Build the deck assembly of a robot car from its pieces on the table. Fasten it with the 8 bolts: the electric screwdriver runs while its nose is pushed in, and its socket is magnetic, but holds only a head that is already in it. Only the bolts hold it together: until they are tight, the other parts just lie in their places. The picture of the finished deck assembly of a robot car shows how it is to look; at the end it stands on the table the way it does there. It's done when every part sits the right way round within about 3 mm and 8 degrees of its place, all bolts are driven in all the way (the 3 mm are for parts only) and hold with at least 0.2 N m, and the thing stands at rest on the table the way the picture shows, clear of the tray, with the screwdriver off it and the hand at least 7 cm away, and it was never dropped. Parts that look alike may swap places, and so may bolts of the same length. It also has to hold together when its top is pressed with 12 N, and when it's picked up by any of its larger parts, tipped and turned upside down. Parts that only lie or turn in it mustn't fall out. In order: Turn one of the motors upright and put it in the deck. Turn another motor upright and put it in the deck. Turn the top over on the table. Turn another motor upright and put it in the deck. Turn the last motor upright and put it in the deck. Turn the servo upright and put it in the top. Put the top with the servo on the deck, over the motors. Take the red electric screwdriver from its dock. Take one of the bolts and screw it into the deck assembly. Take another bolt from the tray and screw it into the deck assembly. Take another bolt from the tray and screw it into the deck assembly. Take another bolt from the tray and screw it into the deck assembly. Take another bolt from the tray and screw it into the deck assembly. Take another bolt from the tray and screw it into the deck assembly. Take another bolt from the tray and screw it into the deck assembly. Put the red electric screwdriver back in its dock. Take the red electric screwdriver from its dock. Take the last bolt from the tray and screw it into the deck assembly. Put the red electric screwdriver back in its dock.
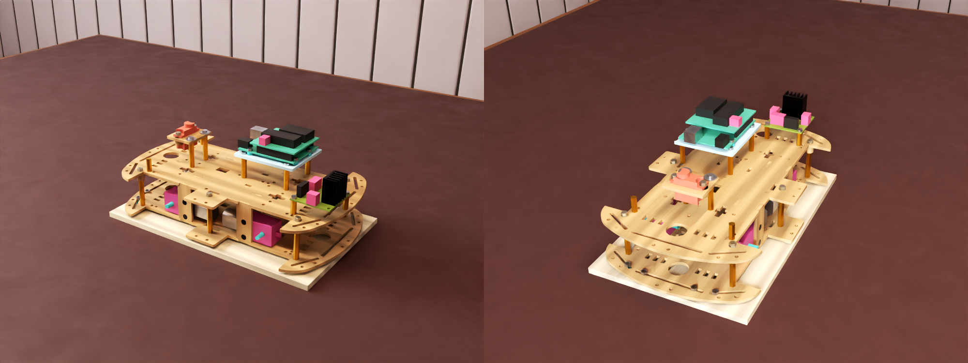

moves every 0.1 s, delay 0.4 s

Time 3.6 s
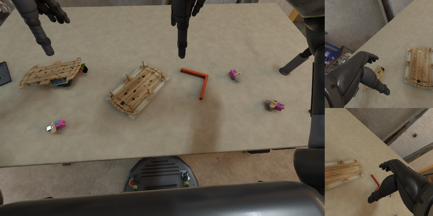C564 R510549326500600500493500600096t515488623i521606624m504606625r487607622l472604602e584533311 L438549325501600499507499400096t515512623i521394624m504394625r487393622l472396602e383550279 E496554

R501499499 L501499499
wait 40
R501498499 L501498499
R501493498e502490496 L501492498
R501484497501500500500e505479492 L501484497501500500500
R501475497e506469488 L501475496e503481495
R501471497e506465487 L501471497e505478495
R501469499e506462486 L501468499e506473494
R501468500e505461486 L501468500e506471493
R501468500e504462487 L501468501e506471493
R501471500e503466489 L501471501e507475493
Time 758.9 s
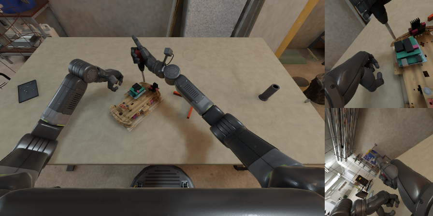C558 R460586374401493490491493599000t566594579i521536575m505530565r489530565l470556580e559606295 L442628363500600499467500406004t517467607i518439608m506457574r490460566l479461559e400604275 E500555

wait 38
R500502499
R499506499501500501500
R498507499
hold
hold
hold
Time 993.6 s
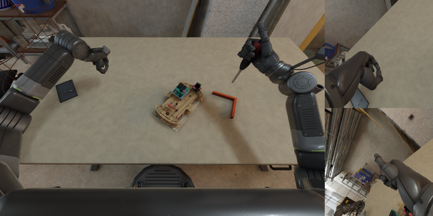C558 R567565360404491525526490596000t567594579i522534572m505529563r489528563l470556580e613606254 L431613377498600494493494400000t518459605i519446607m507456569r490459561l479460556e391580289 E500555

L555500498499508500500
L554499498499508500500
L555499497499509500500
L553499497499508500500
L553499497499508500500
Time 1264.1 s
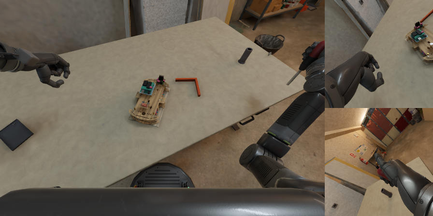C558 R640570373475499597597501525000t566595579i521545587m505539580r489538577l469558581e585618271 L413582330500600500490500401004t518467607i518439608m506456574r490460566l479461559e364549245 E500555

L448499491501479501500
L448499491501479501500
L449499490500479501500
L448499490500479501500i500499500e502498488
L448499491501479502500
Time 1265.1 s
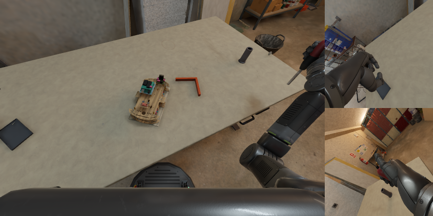C558 R640570372475499597597501525000t566595579i521545587m505539580r489538577l469558581e585617272 L361582321497600501559503419005t518468607i518439608m506456574r490460566l479461559e365540223 E500555

L449503493501478502500
L452511493500476502500
L458523494500473501500
L467535496501473502500
L479544497501474502500
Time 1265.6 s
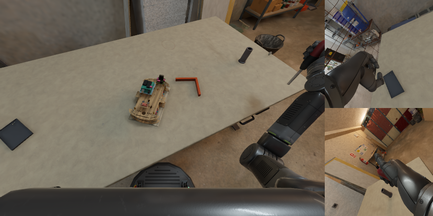C558 R640570372475499597597501525000t566595579i521545587m505539580r489538577l469558581e585617272 L335582317496600501584504446005t518468607i518438608m506456575r490460566l479461559e365540224 E500555

L491550498501476502500
L498552499500478502500
L501553500500479501500
L501553501501479501500
L500553501501479501500t500501500e505522531
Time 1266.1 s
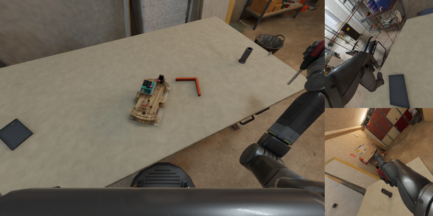C558 R640570372475499597597501525000t566595579i521545587m505539580r489538577l469558581e586617272 L318598315494600500599506488005t518468607i518438608m506456575r490460566l479461559e364544233 E500555

L501552500500480501500
L501545500500482501500
L502537499500485501500
L501522500500491501500
L501508500500496501500
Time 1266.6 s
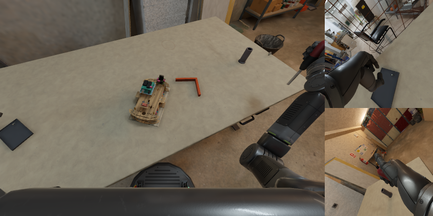C558 R640570373475499597597501525000t566595579i521545587m505539580r489538577l469558581e585618272 L317626315493600498596507526006t518468607i518438608m506456575r490460566l479461559e364555247 E500555

hold
hold
hold
hold
hold
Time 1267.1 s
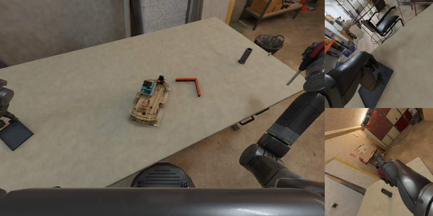C558 R640571373475500597597501525000t566595579i521545587m505539580r489538577l469558581e585618271 L317640315492600497590508543006t518468607i518438608m506456575r490460566l479461559e368564258 E500555

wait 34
Lt500501500i500499500
L501500500501508499500t500503500i499497500
L502501500501519497500t500501500i500499500
L503501500500527496500t499505500i499495500
L503501501500529496500t500501500i500499500
L503501501501529496500t499506500i499494500
L502502501501529496500t500502500i500499500
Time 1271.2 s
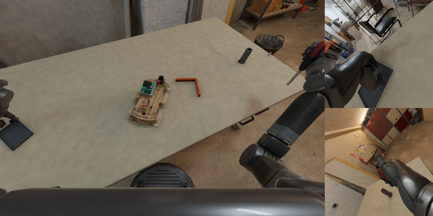C558 R640571373475500597597501525000t566595579i521545587m505539580r489538577l469558581e585618271 L317640315493600498593507536009t518470606i518437608m506456575r490460566l479461559e367564257 E500555

L502503502501523497500t499505500i499495500
L502504501501515498500t500503500
L502506501501508499500
L500508500
L500507500
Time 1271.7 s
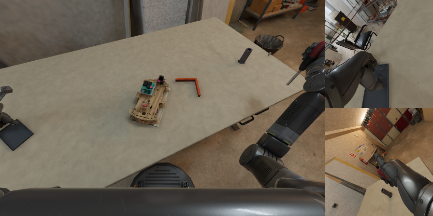C558 R640570373475499597597501525000t566595579i521545587m505539580r489538577l469558581e585618272 L319642316500600500599500487016t517475607i517432608m506456575r490460566l479461559e364557246 E500555

L500502500500500500500
L501499500
hold
hold
hold
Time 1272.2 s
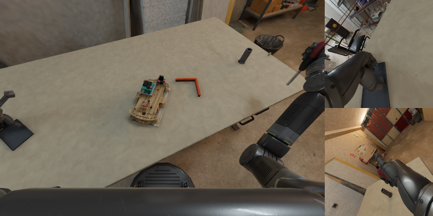C558 R640570373475499597597501525000t566595579i521545587m505539580r489538577l469558581e585618272 L319645316501600501597499477020t517478607i517428608m506456575r490460566l479461559e364557245 E500555

hold
L501500500
L501502500
hold
L500501499
L500500499
L501500499
L502500499
L504500499
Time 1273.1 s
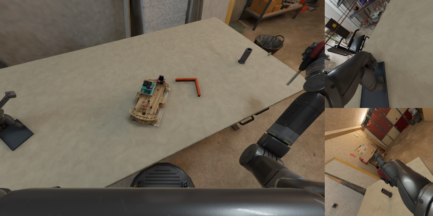C558 R640570373475499597597501525000t566595579i521545587m505539580r489538577l469558581e585618272 L319646317501600501597499476020t517478607i517428608m506456575r490460566l479461559e364557245 E500555

L505500499
L504498499
L504498498
L504499499
L505500499
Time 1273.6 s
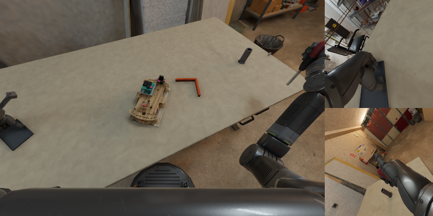C558 R640570373475499597597501525000t566595579i521545587m505539580r489538577l469558581e585618272 L320647316501600501597499477020t517478607i517428608m506456575r490460566l479461559e364557245 E500555

L504500499
L503500499
hold
hold
hold
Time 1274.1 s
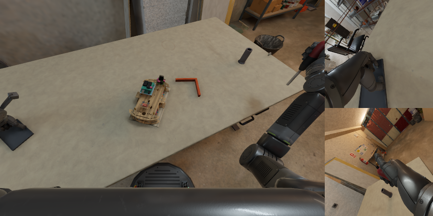C558 R640570373475499597597501525000t566595579i521545587m505539580r489538577l469558581e585618272 L322647316501600501597499477020t517478606i517428608m506456575r490460566l479461559e364557245 E500555

hold
hold
Le500505498
hold
L500496499t501495500i500505500
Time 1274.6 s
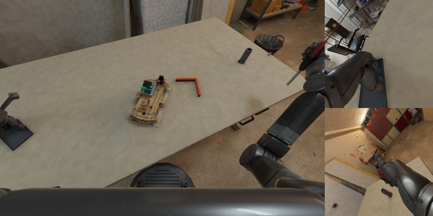C558 R640570373475499597597501525000t566595579i521545587m505539580r489538577l469558581e585618272 L322647316501600501597499477020t517477606i517428608m506456575r490460566l479461559e364557245 E500555

L498485498t501493499i501507498m500500499r500500499l500500499
L494481494t502485495i503514494m500500497r500500497l501500498
L489479489t502480491i504518490l501500497
L503502501t502483493i503515493m500500497r500500497
Lt502489496i501509498m500500497r500500497l501500497
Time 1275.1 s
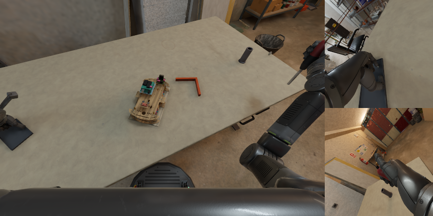C558 R640570372475499597597501525000t566595579i521545587m505539580r489538577l469558581e585617272 L322645315501600501597499476016t517475606i517431608m506456574r490460566l479461559e364557243 E500555

Lt501491497i500508499m500500497r500500497
Lt501490495i500510497m500500497r500500497l500500498
Lt501489493i500511495m500500497r500499497l500500498
Lt499510503i498492504m500500506r500500502l499499504
L499498499t499510504i498492504m500500506
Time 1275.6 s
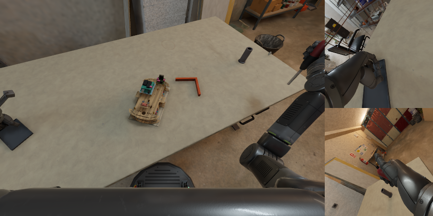C558 R640570372475499597597501525000t566595579i521545587m505539580r489538577l469558581e585617272 L322643315501600500597499476000t519458602i522446602m506456570r490460561l479461555e364555242 E500555

L494490495t499509503i498492503m500500502l500500505
L488481489t500504501m500500502r500500502
L489483490r500500502
Lr500500502
L500498499r500500502
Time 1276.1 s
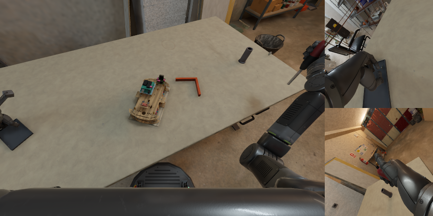C558 R640570372475499597597501525000t566595579i521545587m505539580r489538577l469558581e585617272 L321642314501600501597499476002t517465606i519440608m506456573r490460562l478460558e364555242 E500555

Lr500500502
R501499500
L501499500
hold
hold
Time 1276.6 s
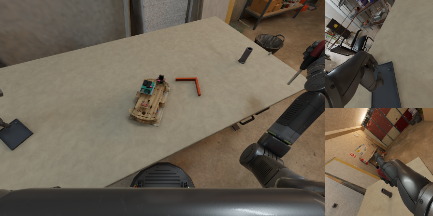C558 R640570372475499597597501525000t566595579i521545587m505539580r489538577l469558581e585617272 L318638311501600501597499477005t517467606i518439608m506457574r490460565l479461559e364551240 E500555

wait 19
L501499500500495500500
L503500502500484500500
L504500504500476500500
L504500504500472501500
L504499504499472501500
L504500504499472500500
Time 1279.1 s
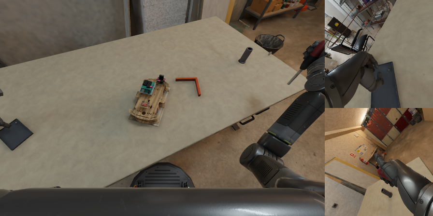C558 R640570372475499597597501525000t566595579i521545587m505539580r489538577l469558581e585617272 L318638312501600501598499482005t518468606i518439608m506457574r490460566l479461559e364551240 E500555

L504500504500472500500
L504500504500472500500
L504500504500472500500
L504500504499472500500
L504499504499477500500
